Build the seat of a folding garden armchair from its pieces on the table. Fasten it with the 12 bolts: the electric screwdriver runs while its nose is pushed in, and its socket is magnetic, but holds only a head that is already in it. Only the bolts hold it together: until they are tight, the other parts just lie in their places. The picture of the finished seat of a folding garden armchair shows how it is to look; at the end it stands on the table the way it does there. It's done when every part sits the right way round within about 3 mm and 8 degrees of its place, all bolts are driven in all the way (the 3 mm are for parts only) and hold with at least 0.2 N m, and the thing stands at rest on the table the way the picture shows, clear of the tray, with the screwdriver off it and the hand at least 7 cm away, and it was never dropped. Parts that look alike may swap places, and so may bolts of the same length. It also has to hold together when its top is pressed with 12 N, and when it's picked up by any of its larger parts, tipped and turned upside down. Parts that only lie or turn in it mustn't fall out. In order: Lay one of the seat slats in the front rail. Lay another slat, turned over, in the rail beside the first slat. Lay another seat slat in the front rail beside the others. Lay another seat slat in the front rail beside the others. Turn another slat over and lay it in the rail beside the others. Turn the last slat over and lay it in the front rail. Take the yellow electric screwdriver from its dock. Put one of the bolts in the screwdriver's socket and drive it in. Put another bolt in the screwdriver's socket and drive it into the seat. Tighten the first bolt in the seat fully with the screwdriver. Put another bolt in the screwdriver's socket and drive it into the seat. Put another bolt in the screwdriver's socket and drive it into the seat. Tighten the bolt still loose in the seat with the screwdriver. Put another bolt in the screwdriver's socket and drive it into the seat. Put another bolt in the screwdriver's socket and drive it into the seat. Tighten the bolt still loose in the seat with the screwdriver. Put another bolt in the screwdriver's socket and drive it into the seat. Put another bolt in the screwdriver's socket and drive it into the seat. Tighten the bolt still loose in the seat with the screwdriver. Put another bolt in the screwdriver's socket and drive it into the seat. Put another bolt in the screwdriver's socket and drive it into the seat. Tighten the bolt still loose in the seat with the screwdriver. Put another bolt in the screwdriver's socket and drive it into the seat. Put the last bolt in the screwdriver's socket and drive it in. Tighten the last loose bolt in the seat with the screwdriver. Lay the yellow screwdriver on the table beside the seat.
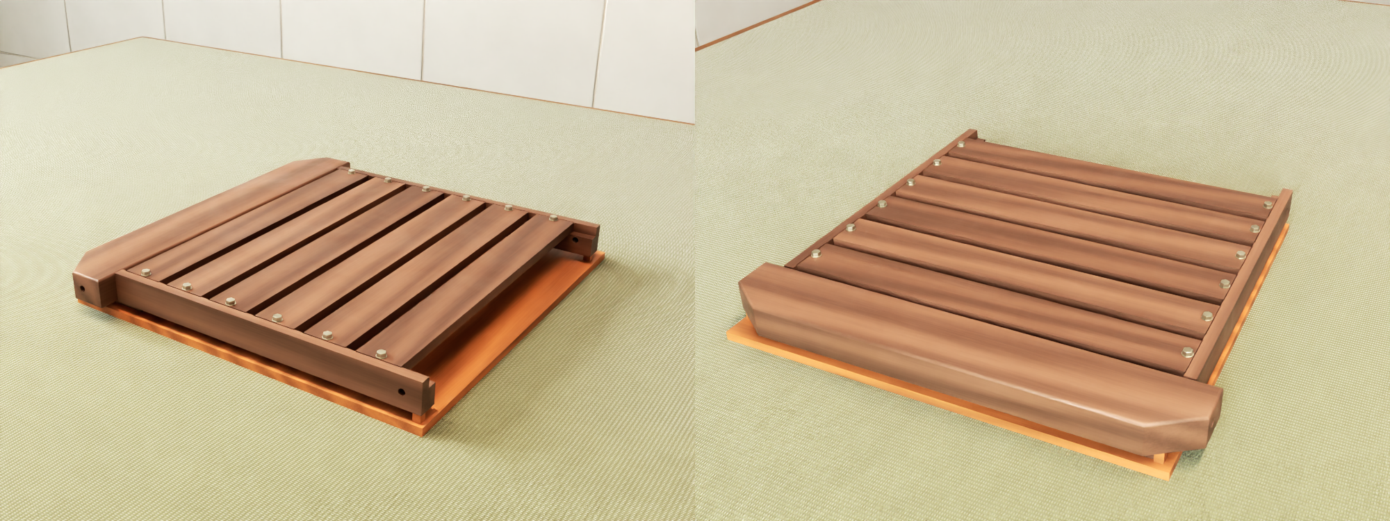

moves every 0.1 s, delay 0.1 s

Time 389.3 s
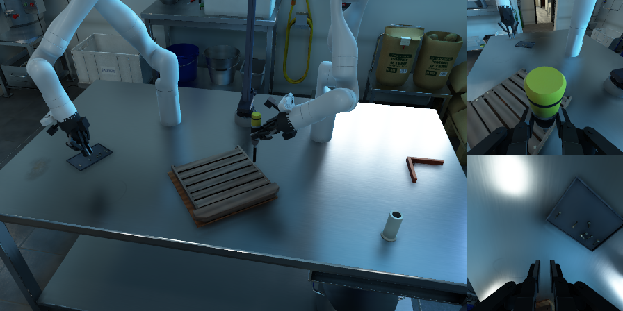C538 R367707519522597496513501599015e387572562 L519683514426558533541500591031e581567525

R488505507504517507500
R488506508504517506500
R488506506504517507500
R488507506504517507500
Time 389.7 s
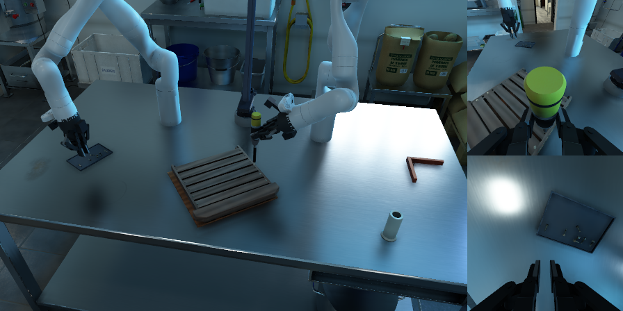C538 R362710522512599497537498593015e392571560 L519683514426558533541500591031e581567525

R490510506503517507500
R490512506502516507500
R494512504502514506500
R496513502502510504500
